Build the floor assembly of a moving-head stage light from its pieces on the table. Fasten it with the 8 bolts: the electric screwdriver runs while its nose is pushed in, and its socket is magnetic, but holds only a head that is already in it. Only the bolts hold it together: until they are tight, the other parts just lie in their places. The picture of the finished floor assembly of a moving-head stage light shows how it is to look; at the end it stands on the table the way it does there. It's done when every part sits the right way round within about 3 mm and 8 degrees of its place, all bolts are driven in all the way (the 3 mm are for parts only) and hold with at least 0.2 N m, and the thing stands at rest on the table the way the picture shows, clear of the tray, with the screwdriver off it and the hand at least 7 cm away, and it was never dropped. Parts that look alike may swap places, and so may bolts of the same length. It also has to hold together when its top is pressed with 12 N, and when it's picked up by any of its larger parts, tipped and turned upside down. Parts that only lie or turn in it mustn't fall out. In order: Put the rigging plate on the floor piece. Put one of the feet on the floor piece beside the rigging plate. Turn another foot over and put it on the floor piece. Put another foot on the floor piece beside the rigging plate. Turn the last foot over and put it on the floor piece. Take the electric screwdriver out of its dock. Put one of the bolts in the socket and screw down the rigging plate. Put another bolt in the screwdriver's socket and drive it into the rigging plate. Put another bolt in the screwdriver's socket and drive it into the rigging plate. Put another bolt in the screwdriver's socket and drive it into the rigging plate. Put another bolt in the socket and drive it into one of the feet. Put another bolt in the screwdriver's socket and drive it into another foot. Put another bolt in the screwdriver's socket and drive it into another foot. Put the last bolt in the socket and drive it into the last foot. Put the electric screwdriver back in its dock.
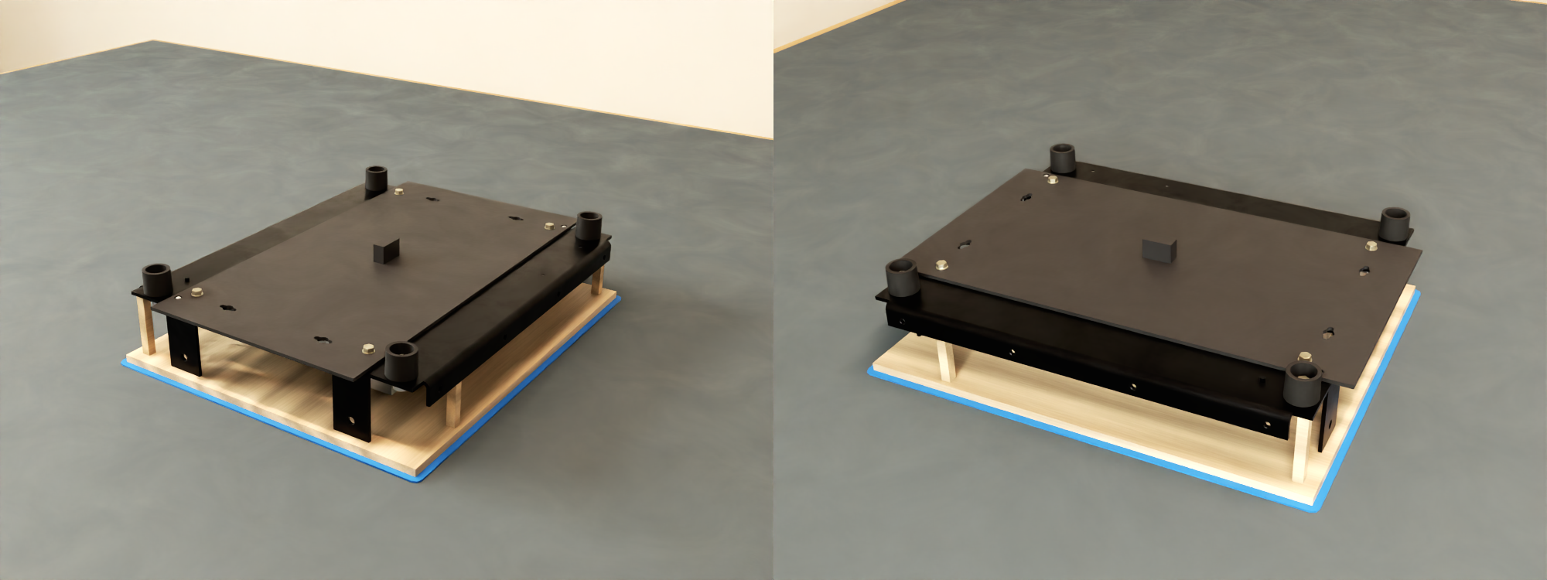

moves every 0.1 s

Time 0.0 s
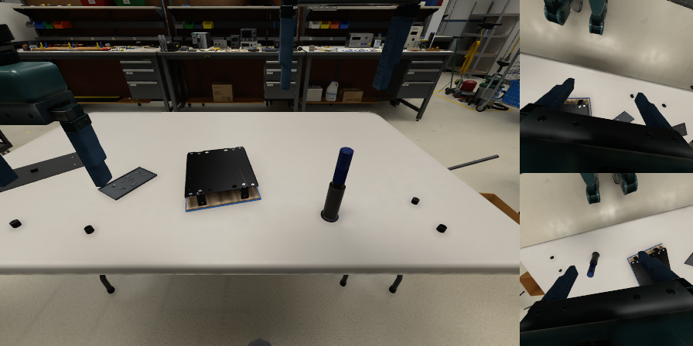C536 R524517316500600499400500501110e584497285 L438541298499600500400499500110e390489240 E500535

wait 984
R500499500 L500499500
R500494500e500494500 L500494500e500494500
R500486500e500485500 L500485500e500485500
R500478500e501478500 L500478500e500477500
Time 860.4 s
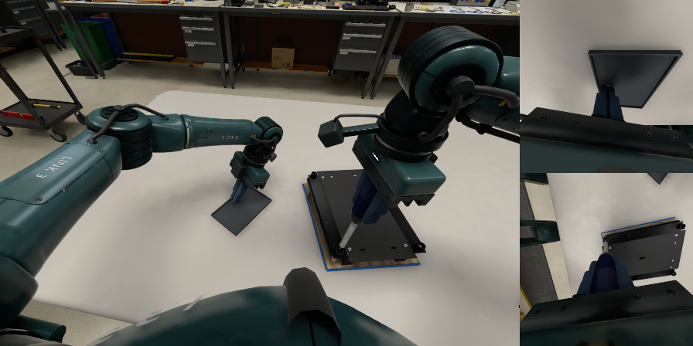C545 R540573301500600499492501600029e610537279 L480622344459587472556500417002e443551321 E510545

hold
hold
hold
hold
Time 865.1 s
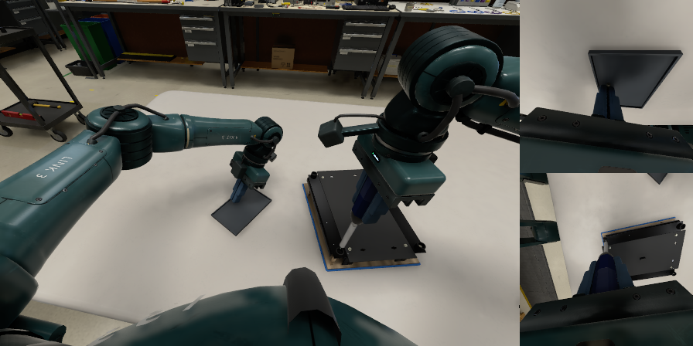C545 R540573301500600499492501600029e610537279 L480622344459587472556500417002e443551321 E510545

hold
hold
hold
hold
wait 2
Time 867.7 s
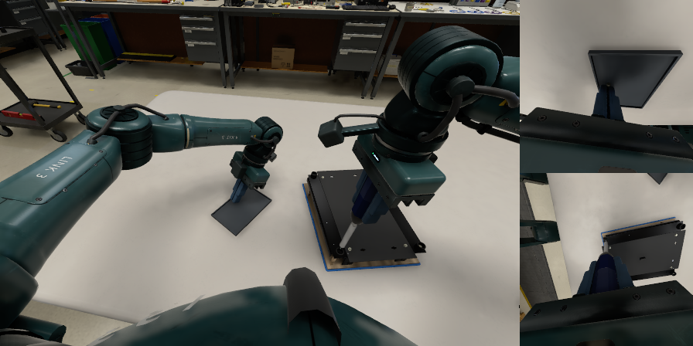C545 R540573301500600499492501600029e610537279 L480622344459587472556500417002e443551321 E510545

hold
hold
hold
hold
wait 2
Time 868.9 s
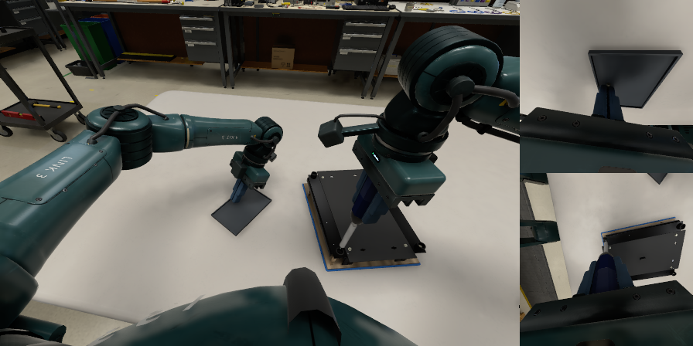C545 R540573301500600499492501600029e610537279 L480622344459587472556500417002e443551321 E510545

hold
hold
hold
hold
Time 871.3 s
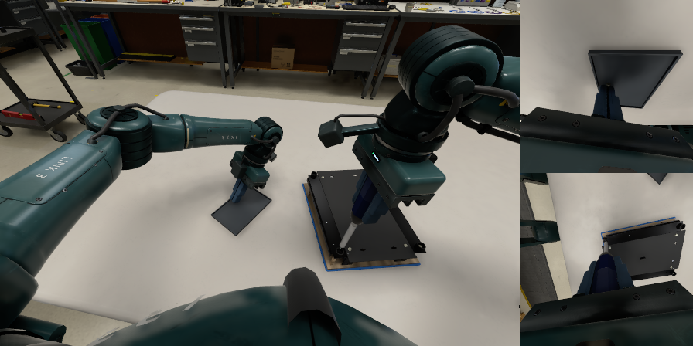C545 R540573301500600499492501600029e610537279 L480622344459587472556500417002e443551321 E510545

hold
hold
hold
hold
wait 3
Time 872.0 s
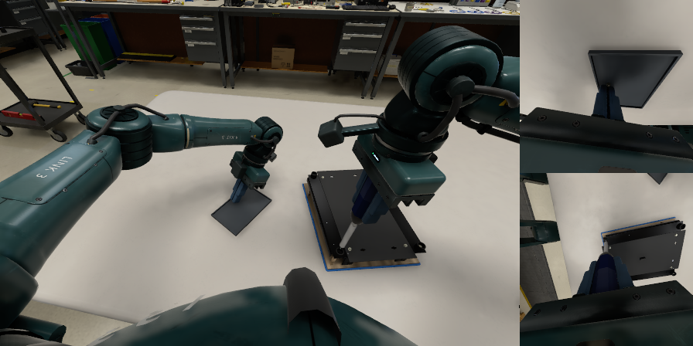C545 R540573301500600499492501600029e610537279 L480622344459587472556500417002e443551321 E510545

hold
hold
hold
hold
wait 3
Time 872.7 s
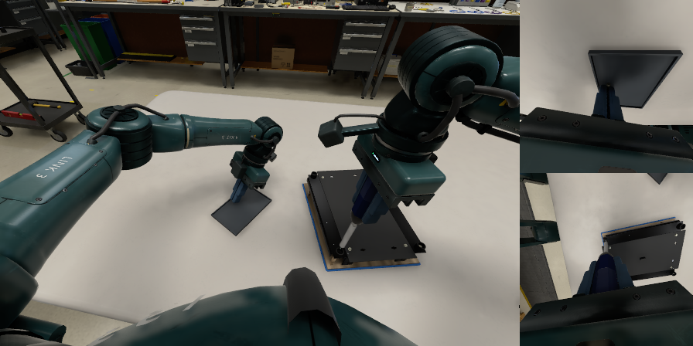C545 R540573301500600499492501600029e610537279 L480622344459587472556500417002e443551321 E510545

hold
hold
hold
hold
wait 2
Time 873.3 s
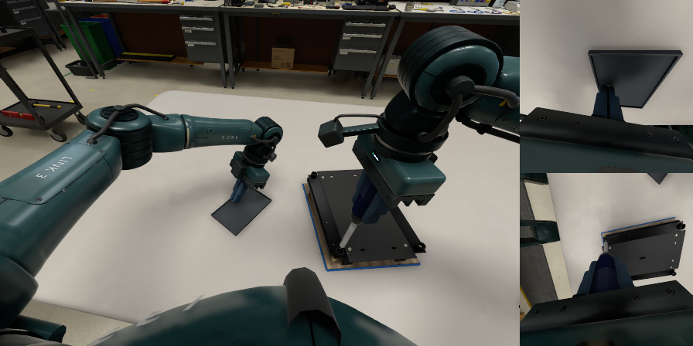C545 R540573301500600499492501600029e610537279 L480622344459587472556500417002e443551321 E510545

hold
hold
hold
hold
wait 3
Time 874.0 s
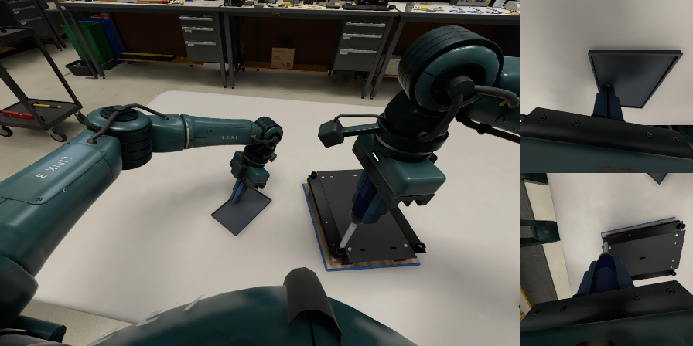C545 R540573301500600499492501600029e610537279 L480622344459587472556500417002e443551321 E510545

hold
hold
hold
hold
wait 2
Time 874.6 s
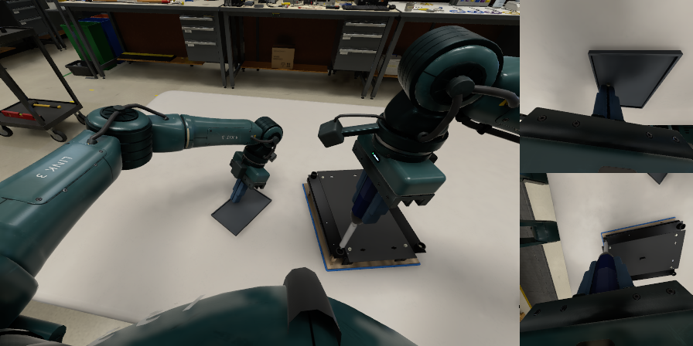C545 R540573301500600499492501600029e610537279 L480622344459587472556500417002e443551321 E510545

hold
hold
hold
hold
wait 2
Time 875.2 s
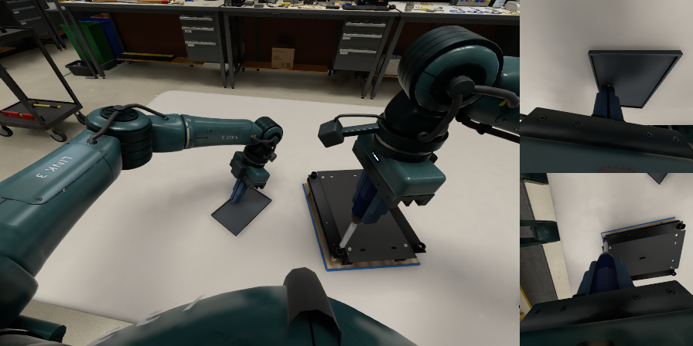C545 R540573301500600499492501600029e610537279 L480622344459587472556500417002e443551321 E510545

hold
hold
hold
hold
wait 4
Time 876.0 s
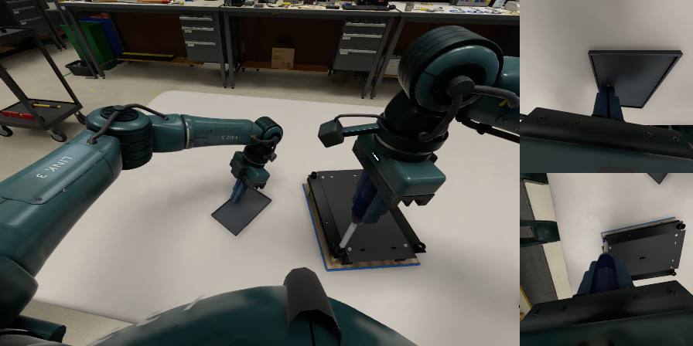C545 R540573301500600499492501600029e610537279 L480622344459587472556500417002e443551321 E510545

hold
hold
hold
hold
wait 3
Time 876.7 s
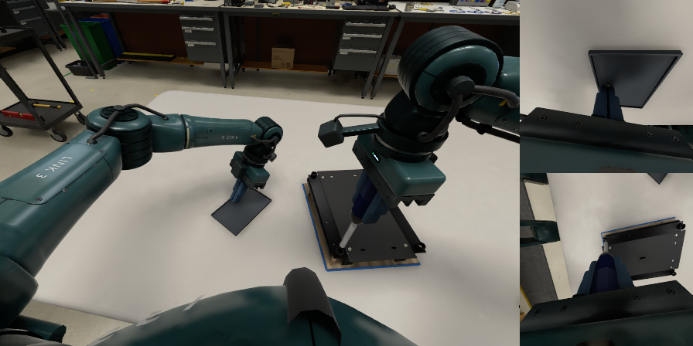C545 R540573301500600499492501600029e610537279 L480622344459587472556500417002e443551321 E510545

hold
hold
hold
hold
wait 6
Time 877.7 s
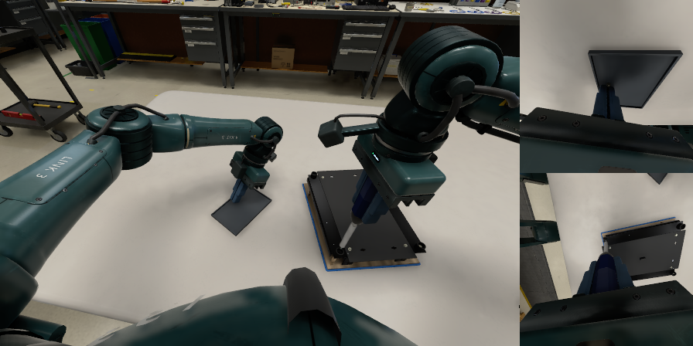C545 R540573301500600499492501600029e610537279 L480622344459587472556500417002e443551321 E510545

hold
hold
hold
hold
hold
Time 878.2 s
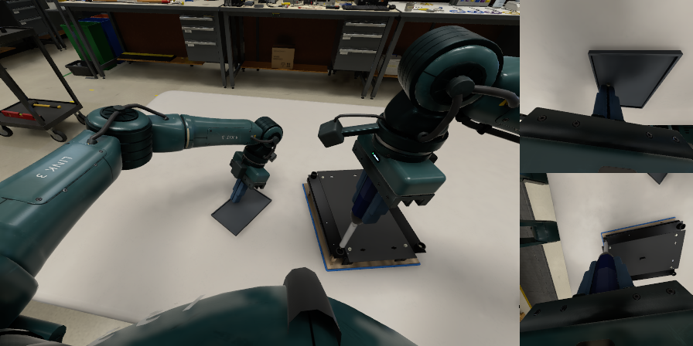C545 R540573301500600499492501600029e610537279 L480622344459587472556500417002e443551321 E510545

hold
hold
hold
hold
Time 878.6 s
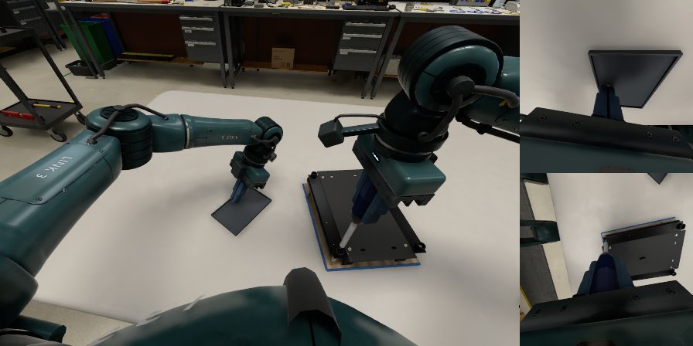C545 R540573301500600499492501600029e610537279 L480622344459587472556500417002e443551321 E510545

hold
hold
hold
hold
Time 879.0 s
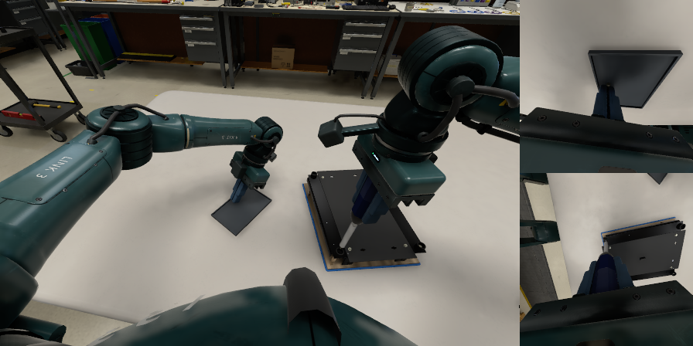C545 R540573301500600499492501600029e610537279 L480622344459587472556500417002e443551321 E510545

hold
hold
hold
hold
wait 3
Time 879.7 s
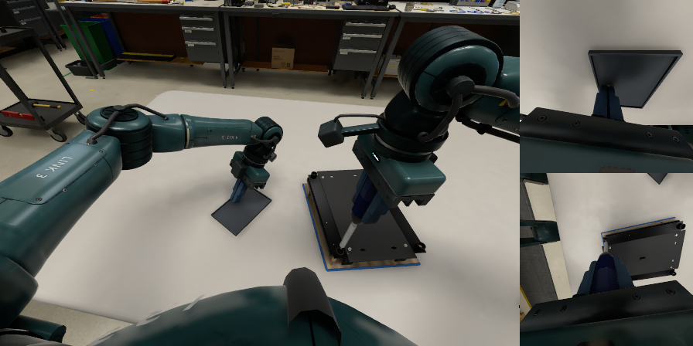C545 R540573301500600499492501600029e610537279 L480622344459587472556500417002e443551321 E510545

hold
hold
hold
hold
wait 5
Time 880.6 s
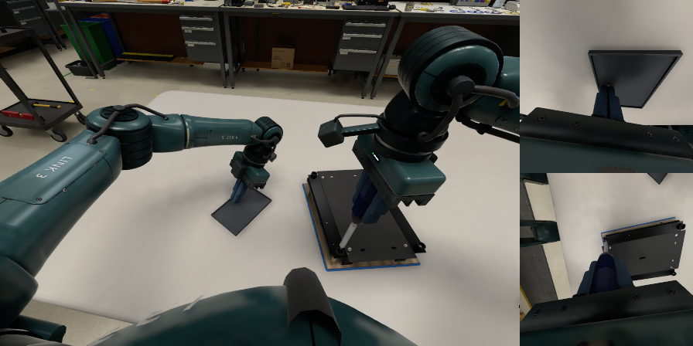C545 R540573301500600499492501600029e610537279 L480622344459587472556500417002e443551321 E510545

hold
hold
hold
hold
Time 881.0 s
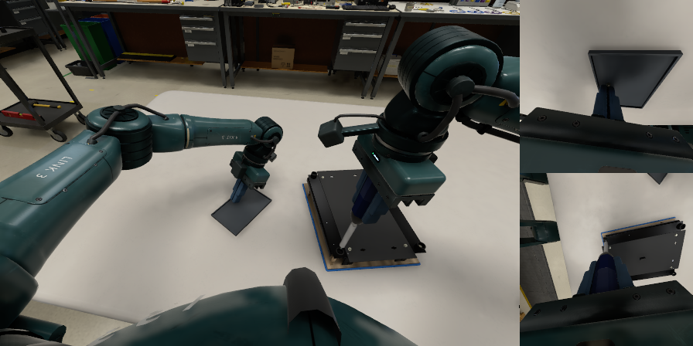C545 R540573301500600499492501600029e610537279 L480622344459587472556500417002e443551321 E510545

hold
hold
hold
hold
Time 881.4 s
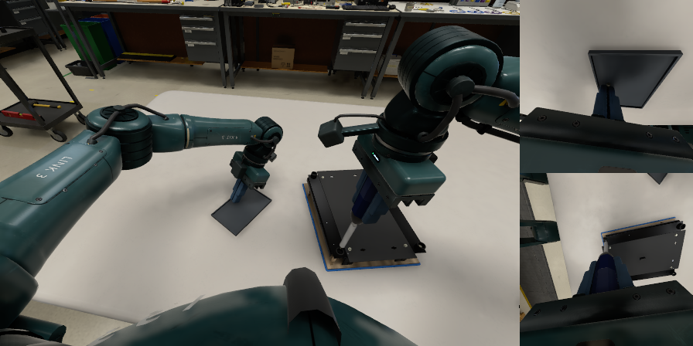C545 R540573301500600499492501600029e610537279 L480622344459587472556500417002e443551321 E510545

hold
hold
hold
hold
hold
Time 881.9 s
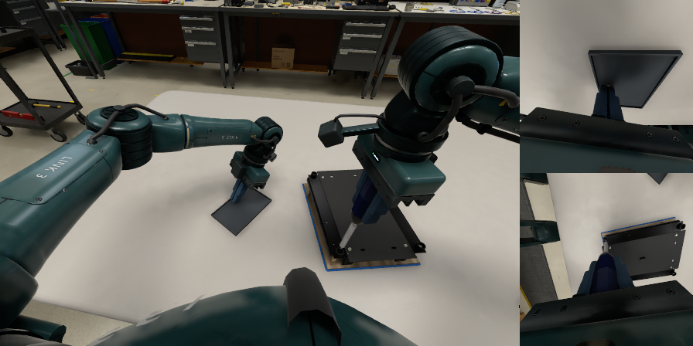C545 R540573301500600499492501600029e610537279 L480622344459587472556500417002e443551321 E510545

hold
hold
hold
hold
hold
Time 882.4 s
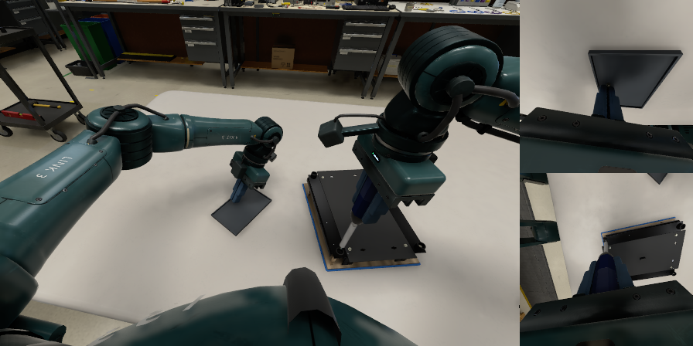C545 R540573301500600499492501600029e610537279 L480622344459587472556500417002e443551321 E510545

hold
hold
hold
hold
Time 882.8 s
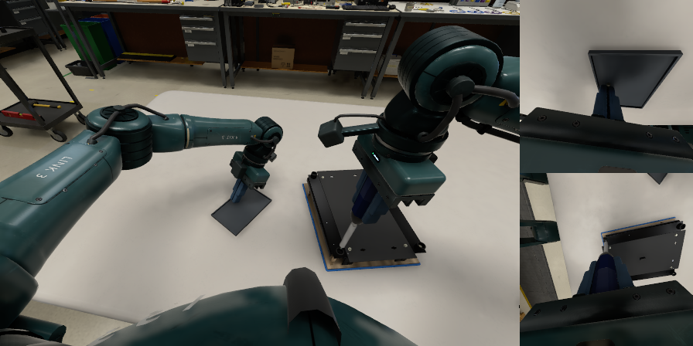C545 R540573301500600499492501600029e610537279 L480622344459587472556500417002e443551321 E510545

hold
hold
hold
hold
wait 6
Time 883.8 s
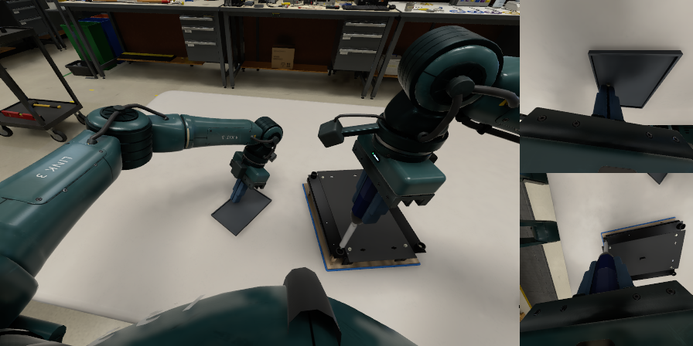C545 R540573301500600499492501600029e610537279 L480622344459587472556500417002e443551321 E510545

hold
hold
hold
hold
hold
